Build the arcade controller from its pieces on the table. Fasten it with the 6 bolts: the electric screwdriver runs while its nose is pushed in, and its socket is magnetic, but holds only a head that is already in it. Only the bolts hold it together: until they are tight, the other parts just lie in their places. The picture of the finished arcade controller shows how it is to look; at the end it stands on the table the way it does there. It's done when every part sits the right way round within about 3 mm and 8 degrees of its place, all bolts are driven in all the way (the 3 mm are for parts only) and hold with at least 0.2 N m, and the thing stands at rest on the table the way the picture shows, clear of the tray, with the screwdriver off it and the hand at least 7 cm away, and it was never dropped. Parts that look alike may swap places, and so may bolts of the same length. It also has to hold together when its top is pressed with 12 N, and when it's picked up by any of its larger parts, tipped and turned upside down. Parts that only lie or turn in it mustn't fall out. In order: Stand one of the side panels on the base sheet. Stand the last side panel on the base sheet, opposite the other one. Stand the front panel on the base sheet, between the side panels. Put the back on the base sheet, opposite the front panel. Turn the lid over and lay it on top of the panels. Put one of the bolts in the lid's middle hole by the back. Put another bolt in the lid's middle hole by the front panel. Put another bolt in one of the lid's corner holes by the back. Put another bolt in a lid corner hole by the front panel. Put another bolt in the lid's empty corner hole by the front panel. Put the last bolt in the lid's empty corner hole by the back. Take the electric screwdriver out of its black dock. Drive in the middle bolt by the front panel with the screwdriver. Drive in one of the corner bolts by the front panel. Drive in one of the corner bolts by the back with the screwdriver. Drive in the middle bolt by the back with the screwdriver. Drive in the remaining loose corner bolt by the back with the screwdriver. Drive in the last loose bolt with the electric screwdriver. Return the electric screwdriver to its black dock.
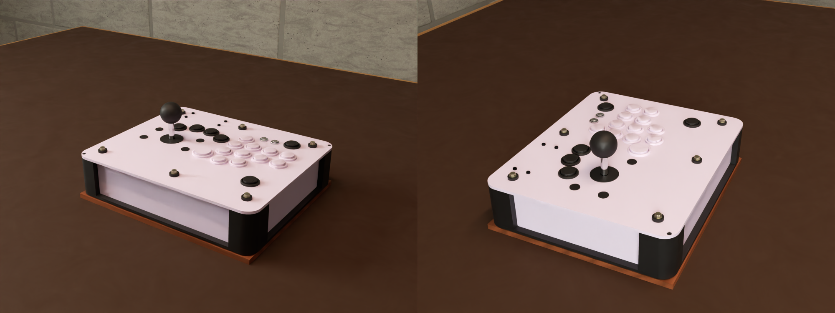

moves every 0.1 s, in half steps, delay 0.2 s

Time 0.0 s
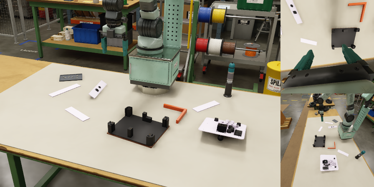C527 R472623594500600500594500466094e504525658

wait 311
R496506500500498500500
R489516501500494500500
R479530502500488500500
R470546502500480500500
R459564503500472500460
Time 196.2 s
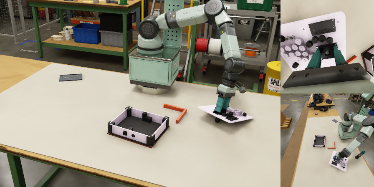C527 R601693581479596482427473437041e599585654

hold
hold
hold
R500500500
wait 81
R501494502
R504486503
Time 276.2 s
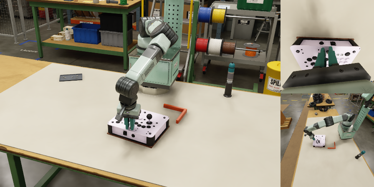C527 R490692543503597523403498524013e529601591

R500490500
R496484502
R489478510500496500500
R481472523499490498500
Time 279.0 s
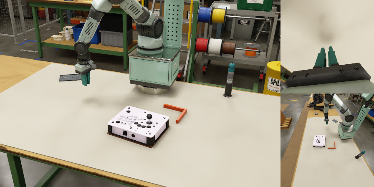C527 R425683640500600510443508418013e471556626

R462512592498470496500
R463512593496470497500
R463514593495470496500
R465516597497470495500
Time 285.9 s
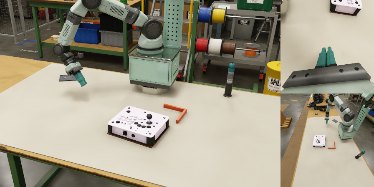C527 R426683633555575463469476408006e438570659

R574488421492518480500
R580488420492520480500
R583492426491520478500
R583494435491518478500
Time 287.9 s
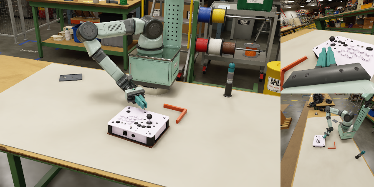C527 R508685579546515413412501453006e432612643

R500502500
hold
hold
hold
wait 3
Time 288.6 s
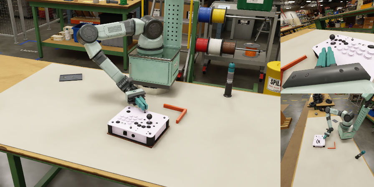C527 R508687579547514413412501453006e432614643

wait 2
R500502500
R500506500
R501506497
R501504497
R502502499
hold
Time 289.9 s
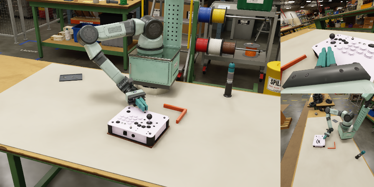C527 R508688579546514413412501453006e432615643

hold
hold
R501500497
hold
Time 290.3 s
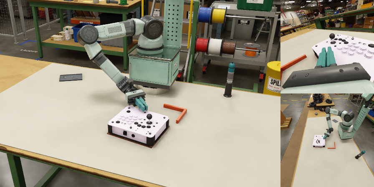C527 R508688578547515413412502453006e432615643

R500502500
R500502500
hold
hold
hold
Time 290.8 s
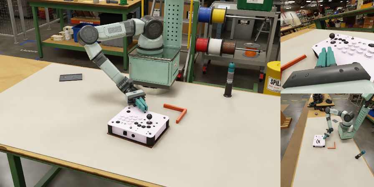C527 R508688578547515413412501453006e432615642

hold
hold
hold
hold
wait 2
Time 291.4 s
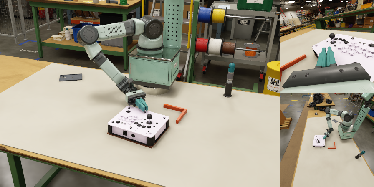C527 R508688578547515413412501453006e432615642

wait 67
R500502500
R500504500500500500514
R500504500500500500507
hold
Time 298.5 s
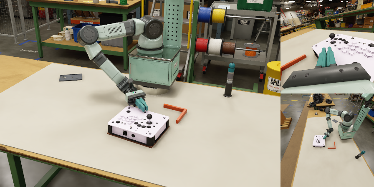C527 R508689578547515413412501453006e432616642

hold
hold
hold
hold
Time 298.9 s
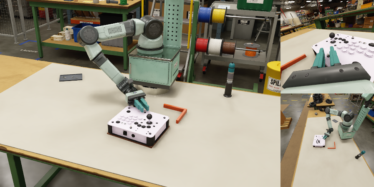C527 R508689578547515413412501453017e432616642

R500494500
R497488499
R488482502503502501500
R475480504507504501500
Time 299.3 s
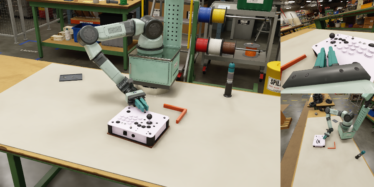C527 R508688578547514413412501453013e432616642

R454484510512508501500
R431492515516510501500
R412502521518512500500
R399508523521514501500
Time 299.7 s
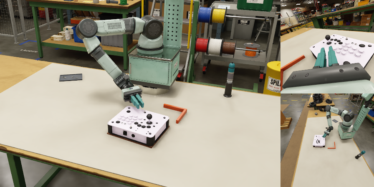C527 R500685580543521412410504457013e431608645

R394512530523514502500
R396510533523514502500
R399510539522514500500e501446546
R400508542522514500500
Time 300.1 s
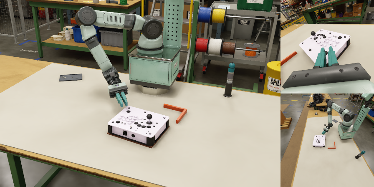C527 R479686586534535413406509467013e430594654

R403508548522514500500
R402506550521514502500
R403508557521514502500
R407508559521512501500
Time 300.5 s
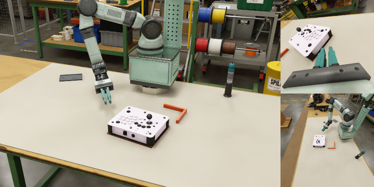C527 R458688595525549416403514479013e431583663

R409510563522512500500
R414512565521514501500e507476523
R418514567521514501500
R419514571521512501500
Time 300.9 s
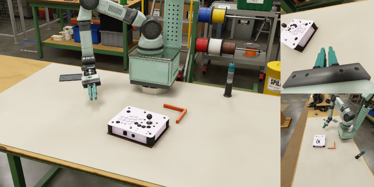C527 R438690608517561423402516491013e433575669

R420512573521512501500
R424508575521512501500
R427508576521512501500
R429510577519512502500
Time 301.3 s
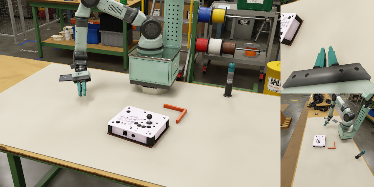C527 R421693624510572432401516502013e434572672

R429510584520512503500
R433508593521512501500
R437508596521512501500
R440508598521512501500
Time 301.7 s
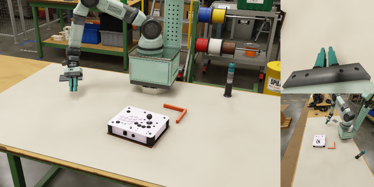C527 R405694641504582442402514513013e434571673

R443506599519512502500
R447504595519512502500
R451504597521512501500
R456506597521512501500
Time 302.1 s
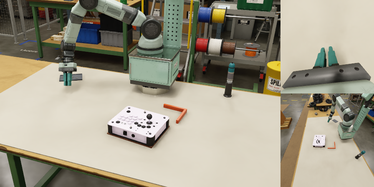C527 R393696663499589454403511524013e433573675

R457508603519512502500
R458510607519512502500
R463510602519512502500
R470510599519512502500
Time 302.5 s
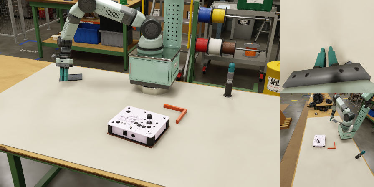C527 R383697684496595468406507533013e431577678

R479516590516510501500
R488522576514508502500
R492526554512506501500
R493524535507504501500
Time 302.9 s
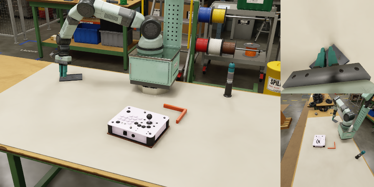C527 R378700704493598480409502541013e429584682

R496522518
R498516505
R498512501
R498506501
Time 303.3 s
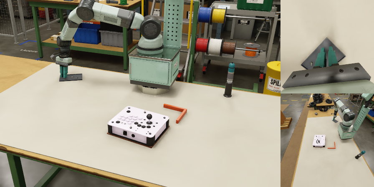C527 R376705711492598484410500543013e427589685

hold
R500502500
R500504500
R498504501
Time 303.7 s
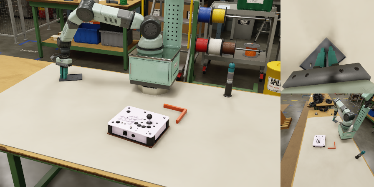C527 R376706711492598484410500543013e427590685

hold
hold
hold
hold
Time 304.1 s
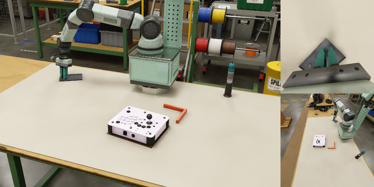C527 R376707711492598484410500543013e427591686

hold
hold
hold
hold
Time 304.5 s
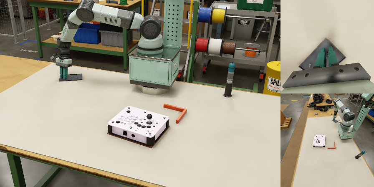C527 R376707711492598484410500543013e427591686

hold
hold
hold
hold
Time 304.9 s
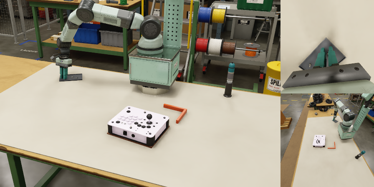C527 R376707711492598484410500543013e426591686

hold
hold
hold
hold
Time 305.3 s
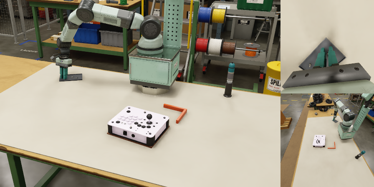C527 R376707711492598484410500543013e427591686

hold
hold
R500500500500500500487
hold
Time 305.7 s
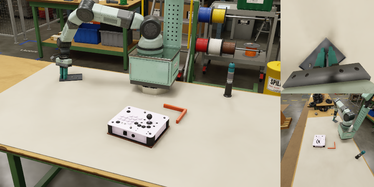C527 R376707711492598484410500543013e427591686

hold
hold
hold
R501496497
R503490496
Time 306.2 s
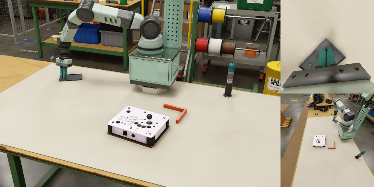C527 R376707711492598484410500543006e426591686

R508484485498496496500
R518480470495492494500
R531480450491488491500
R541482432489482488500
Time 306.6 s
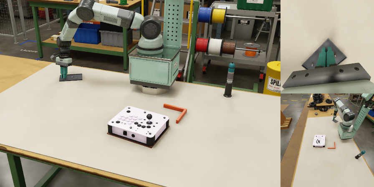C527 R377704709494598483409502542006e427589685

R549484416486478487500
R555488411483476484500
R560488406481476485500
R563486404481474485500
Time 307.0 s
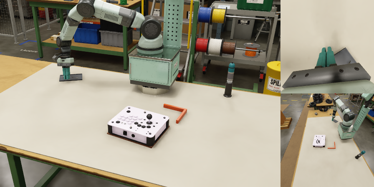C527 R387701694505597475405512528006e429583679

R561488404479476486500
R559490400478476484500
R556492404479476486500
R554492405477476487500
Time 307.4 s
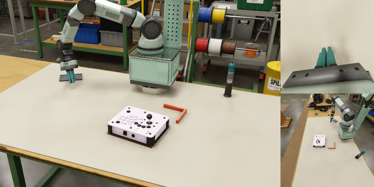C527 R400698673521591463404525508006e431579674

R556488404476478488500
R553484407476480488500
R555484406474478489500
R559488404474478489500
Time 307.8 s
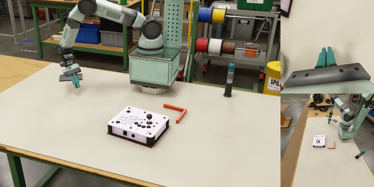C527 R411696653536581454407533487006e431579669

R558490407473480491500
R555490411473482491500
R557488410472482490500
R559486409472482490500
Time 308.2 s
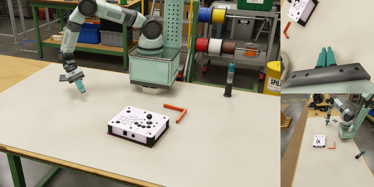C527 R424693632549568446413535466006e432580664

R558486407470484491500
R560486402469484491500
R555486406471486492500
R552482408471486492500
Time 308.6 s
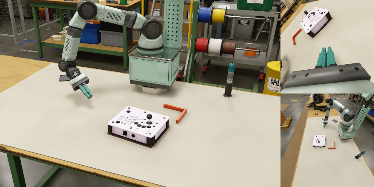C527 R436690612561552440421532447006e431584659

R553482405469488491500
R555482406467488492500
R553484412467490492500
R555484411467490492500
